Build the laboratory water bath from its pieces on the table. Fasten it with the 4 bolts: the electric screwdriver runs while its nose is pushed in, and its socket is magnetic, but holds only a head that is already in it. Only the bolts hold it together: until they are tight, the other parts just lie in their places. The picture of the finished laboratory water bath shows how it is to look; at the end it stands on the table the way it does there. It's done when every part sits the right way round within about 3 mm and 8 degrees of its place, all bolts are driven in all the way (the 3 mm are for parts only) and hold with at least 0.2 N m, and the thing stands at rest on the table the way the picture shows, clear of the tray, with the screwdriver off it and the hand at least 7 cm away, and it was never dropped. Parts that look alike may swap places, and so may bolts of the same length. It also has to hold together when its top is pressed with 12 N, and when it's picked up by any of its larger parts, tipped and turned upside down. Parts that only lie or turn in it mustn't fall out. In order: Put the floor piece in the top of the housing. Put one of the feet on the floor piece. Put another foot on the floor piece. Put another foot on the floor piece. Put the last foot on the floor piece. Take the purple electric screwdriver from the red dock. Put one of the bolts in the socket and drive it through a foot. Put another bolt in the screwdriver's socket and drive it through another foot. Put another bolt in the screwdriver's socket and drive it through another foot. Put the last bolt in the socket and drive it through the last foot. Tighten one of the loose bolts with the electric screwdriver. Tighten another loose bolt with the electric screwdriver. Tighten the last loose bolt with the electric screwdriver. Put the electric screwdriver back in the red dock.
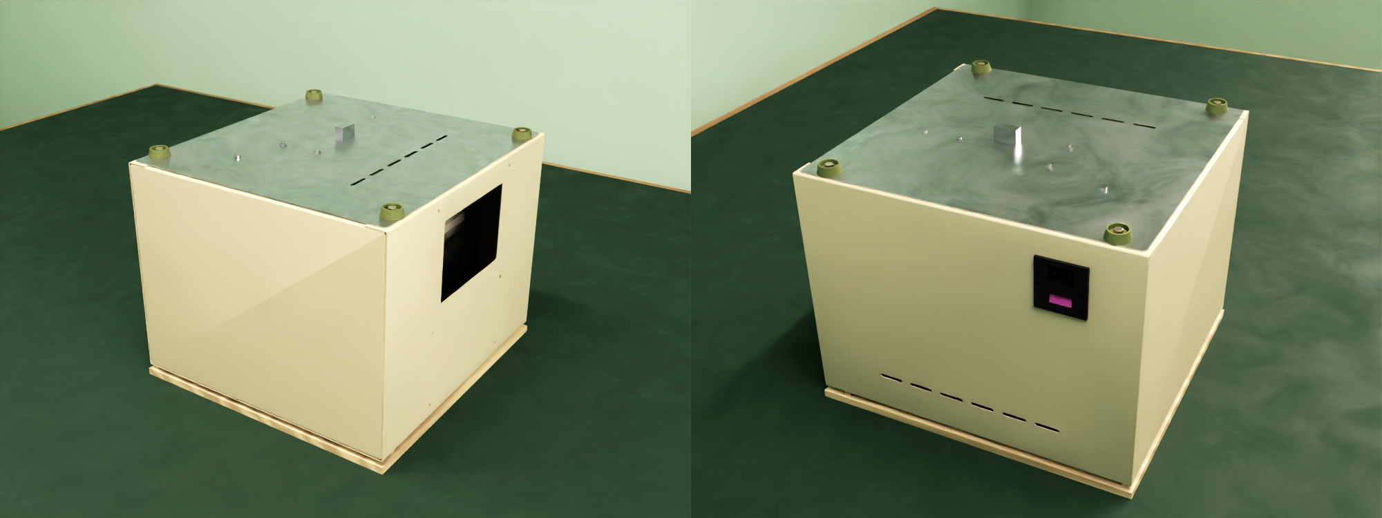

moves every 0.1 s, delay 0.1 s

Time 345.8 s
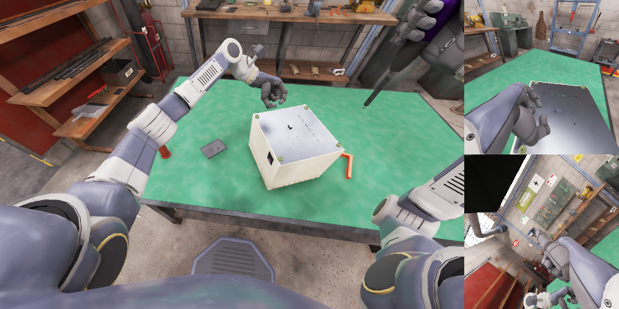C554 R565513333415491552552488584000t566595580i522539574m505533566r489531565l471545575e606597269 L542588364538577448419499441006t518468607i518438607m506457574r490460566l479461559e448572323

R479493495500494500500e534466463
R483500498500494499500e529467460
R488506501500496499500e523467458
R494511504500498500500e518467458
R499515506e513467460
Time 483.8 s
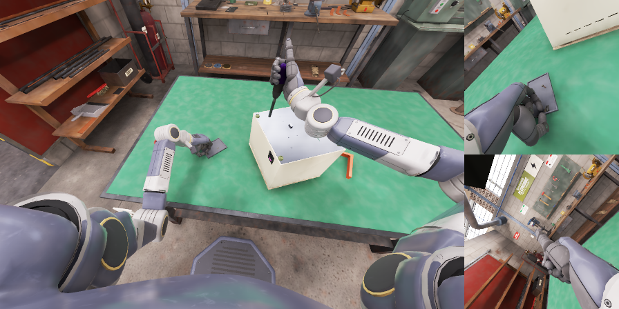C554 R524554370413487547549492587000t566595580i521537571m505531563r489529561l471543574e616562276 L468653360506600495433500426000t517465606i519446606m507455563r490457556l478458551e437627273

L501499498t501494498i500502500
L501496500
L501494500
L501492500t501494497i500502500
L501492500t501493497
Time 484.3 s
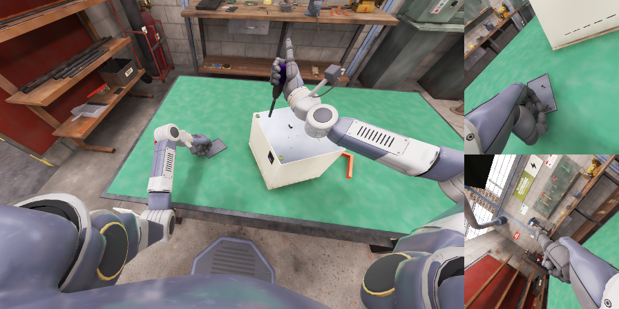C554 R524554370413487547549492587000t566595580i521537571m505531563r489529561l471543574e616562276 L468652359506600494433500426000t517462606i519448606m507455563r490457556l478458551e442627273

L500495500
Li501503499
hold
L500499499t501496498
Li500503499
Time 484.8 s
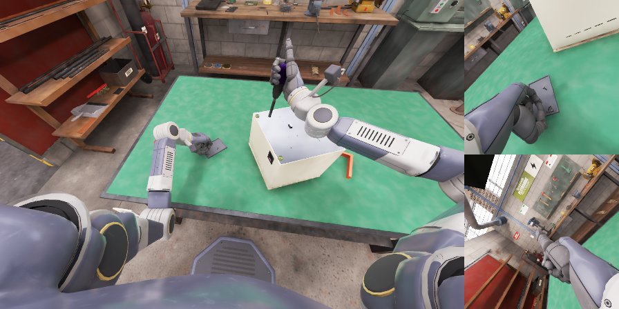C554 R524554370413487547549492587000t566595580i521537571m505531563r489529561l471543574e616562276 L468651360506600494433500426000t517459605i520449606m507455563r490457556l478458551e442627274

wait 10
Lt500497499i500502499m500500501l500500501
Lt500501500i499497500m500500502r500500503l500500503
Lt500507501i499491501m500500506r500502505l500501505
Lt500509502i498490501m500501506r500503508l501502504
Lt500507501i499493501m500501505r500502506l500501503
Lm500500503r500501505
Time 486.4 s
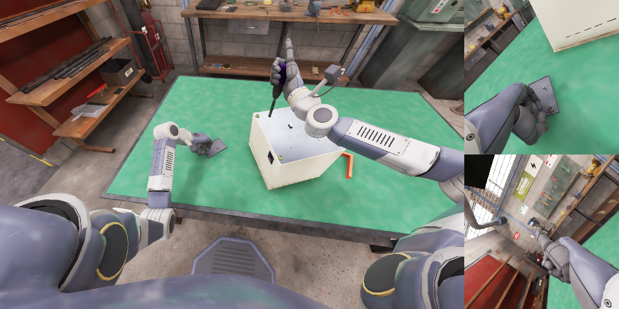C554 R524554370413487547549492587000t566595580i521537571m505531563r489529561l471543574e615562276 L468651360506600494433500426002t517465606i518441607m507456568r490459561l478459555e442627274

Lm500500502r500500502l500500502
Lm500500502
Lm500500502
Lm500500502l501500501
Lm500500502
hold
Ll500501501
hold
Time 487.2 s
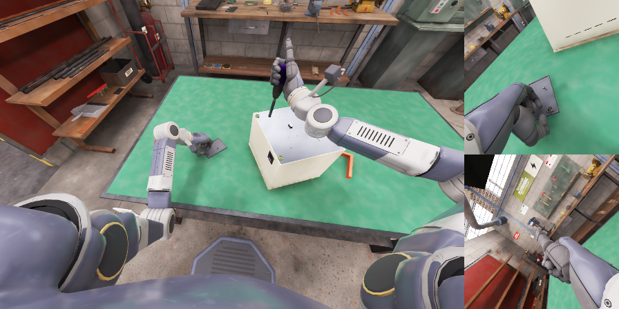C554 R524554370413487547549492587000t566595580i521537571m505531563r489529561l471543574e615562276 L468651360506600494433500426006t517468607i518438608m507456574r490460566l479460559e442627274

hold
L500495498
L500490498
L499487499
L499487499
L500491500
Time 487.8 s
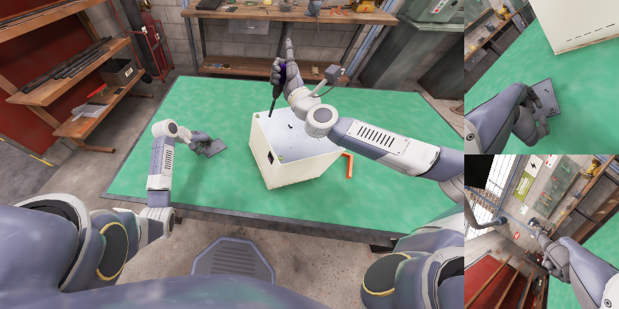C554 R524554370413487547549492587000t566595580i521537571m505531563r489529561l471543574e615562276 L468647360506600494433500426006t517468607i518438608m507456574r490460566l478461559e442627275

L500496500
hold
hold
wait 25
L501499501500497500500
L502499503500494500500
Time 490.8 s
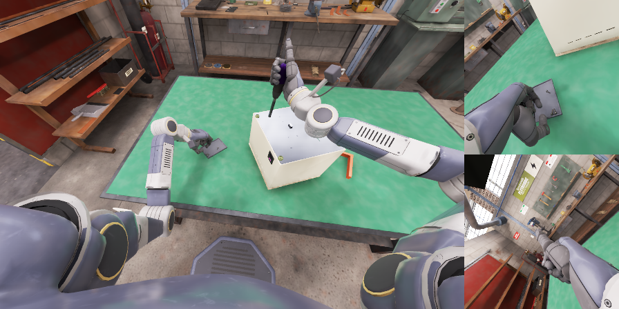C554 R524554370413487547549492587000t566595580i521537571m505531563r489529561l471543574e615562276 L468645360506600494433500425006t517468607i518438608m507456574r490460566l478461559e441626276

L503498506500489500500
L504497509500485500500
L505497510501483500500
L505497511501482500500
L505497511500482500500
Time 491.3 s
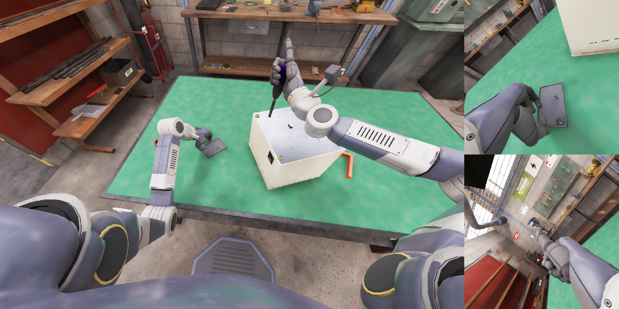C554 R524554370413487547549492587000t566595580i521537571m505531563r489529561l471543574e615562276 L470644365507600496454500411006t517468607i518438608m507456574r490460566l478461559e443627276

L505496511500481500500
L506497511501481500500
L506498511501481500500i500499500
L506498511500482500500
L506497511500482500500
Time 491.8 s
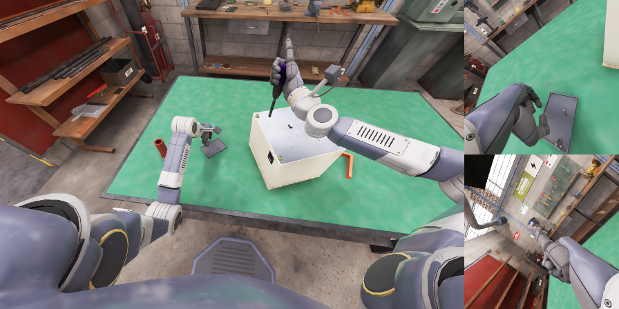C554 R524554370413487548549492587000t566595580i521537571m505531563r489529561l471543574e615562276 L473643371509600499488500401006t517468607i518438608m507456574r490460566l478461559e446626278

L505497509500481500500
L504497507500481500500
L504498506501481500500
L505499506501481500500t500501500
L505499504500481500500
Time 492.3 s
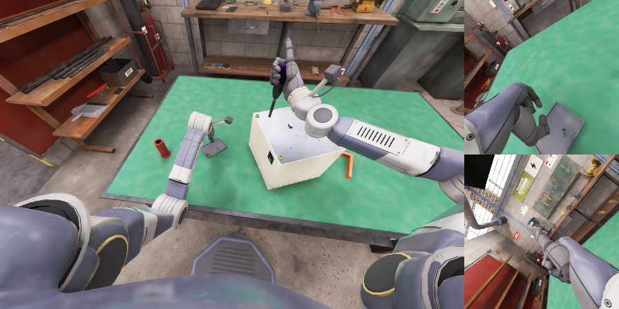C554 R524554370413487548549492587000t566595580i521537571m505531563r489529561l471543574e615562276 L476642376509600502524500403007t517468607i518437608m507456574r490460566l478461559e450624282

L504500503500482500500
L504500502500482500500
L504500500500481500500
L504500499500481500500
L504500497500481501500
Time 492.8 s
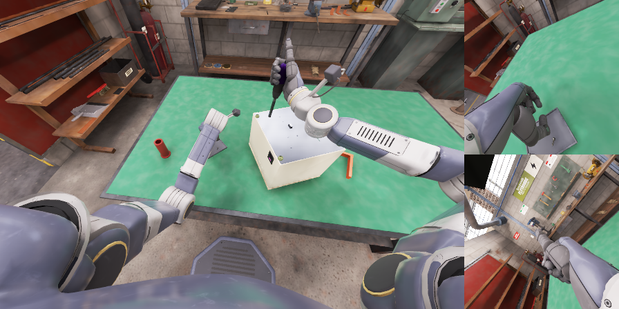C554 R524554370413487548549492587000t566595580i521537571m505531563r489529561l471543574e615562276 L479643378507600505556500417007t517469607i518437608m507456574r490460566l478461559e456621287

L504500496500481501500
L504501496500482500500
L504501495500482500500
L504502493500481500500
L504502491500481500500
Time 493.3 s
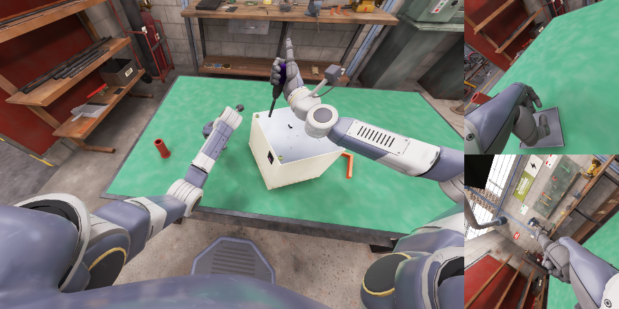C554 R524554370413487548549492587000t566595580i521537571m505531563r489529561l471543574e615562276 L481643376505600507582500442008t517469607i518437608m507456574r490460566l478461559e462617291

L504502491500482500500
L503503489500482500500
L503503488500481500500
L503503487500481500500
L503503487500482500500
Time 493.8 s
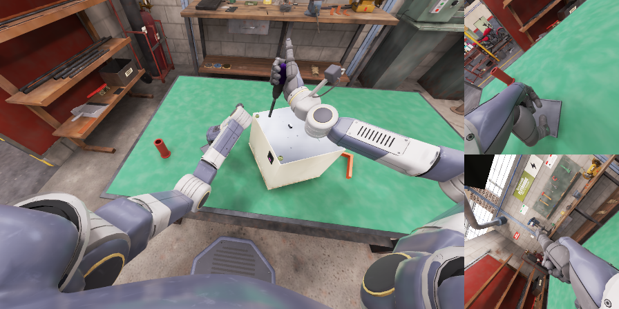C554 R524554370413487547549492587000t566595580i521537571m505531563r489529561l471543574e615562276 L483645371502600508597500475008t517469607i518437608m507456574r490460566l478461559e469614294

L502503488500484500500
L501502490500487500500
L501501493500490500500
L501501495499493500500
L501500497
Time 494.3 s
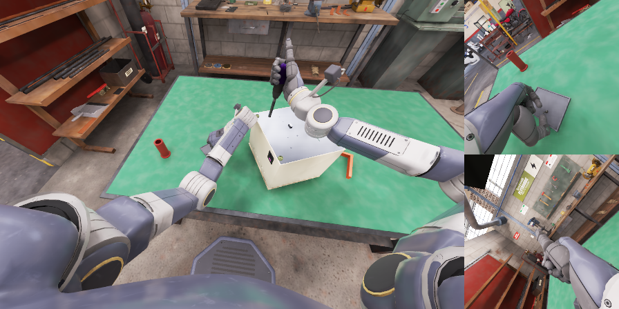C554 R524554370413487547549492587000t566595580i521537571m505531563r489529561l471543574e615562276 L484647366499600509600501500008t517469607i518437608m507456574r490460566l478461559e473611295

hold
L499499499
hold
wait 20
L498501498
L498504498
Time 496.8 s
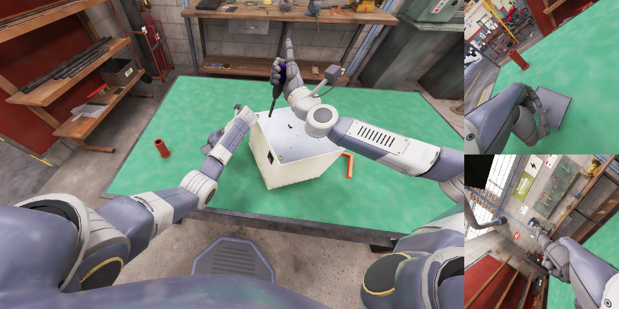C554 R524554370413487547549492587000t566595580i521537571m505531563r489529561l471543574e615562276 L485647366499600508600501502008t517469607i518437608m507456574r490460566l478461559e474610295

L497505499
L497505499
L496504498
L497504498
L497504498
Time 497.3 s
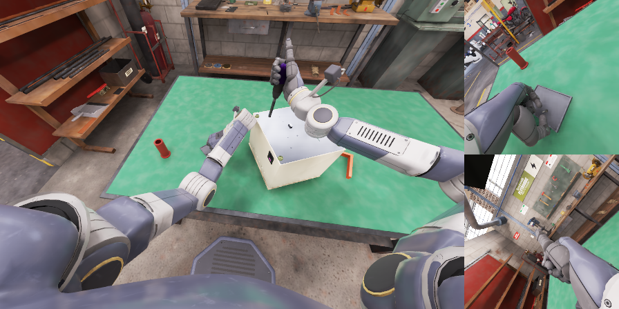C554 R524554370413487547549492587000t566595580i521537571m505531563r489529561l471543574e615562276 L483650365499600508600501502008t517469607i518437608m507456574r490460566l478461559e473611294

L497505498
L498505499
L499505499
L500505499501500499500
L500505499
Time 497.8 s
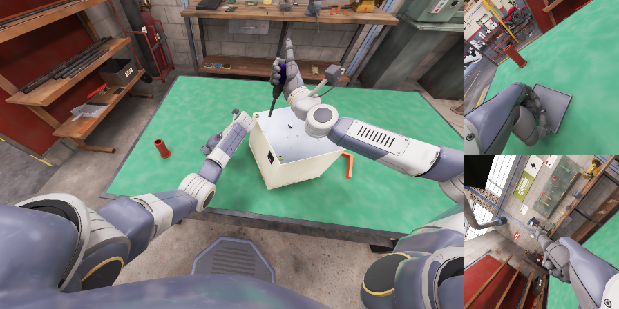C554 R524554370413487547549492587000t566595580i521537571m505531563r489529561l471543574e615562276 L483653365499600508600501502008t517469607i518437608m507456574r490460566l478461559e473612293

L499505499
L499506499
L499499499
Lt501502502
Lt500502502
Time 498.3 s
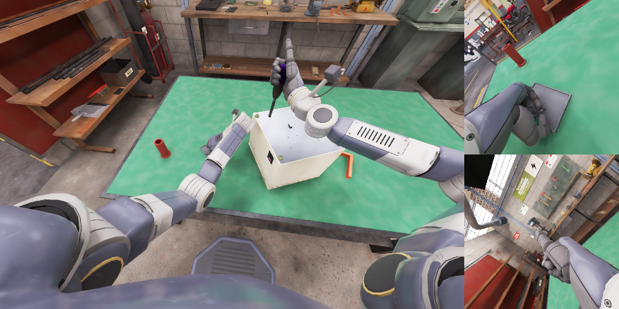C554 R524554370413487547549492587000t566595580i521537571m505531563r489529561l471543574e615562277 L483653366500600509600500502007t517468606i518437608m507456574r490460566l478461559e472613294

hold
hold
hold
hold
hold
hold
Lt499502500
hold
hold
hold
hold
hold
Lt499501501
hold
hold
hold
hold
hold
Lt499501501
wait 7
Lt500497500i500502500
L499501499t500498499i500502499r500500499
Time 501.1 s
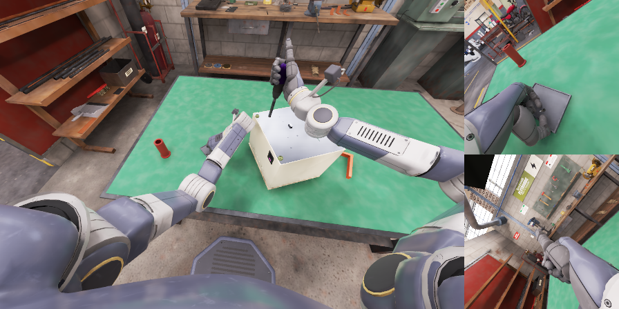C554 R524554370413487547549492587000t566595580i521537571m505531563r489529561l471543574e615562276 L483653365500600509600500502008t518469607i518437608m507456574r490460566l478461559e473612293

Lt500495498i500505498m500500497r500500497l501500497
Lt500495498i501505498
Lm500500497r500500497
Lt500497499i500503499m500500497r500500497l501500498
Lm500500497l501499498
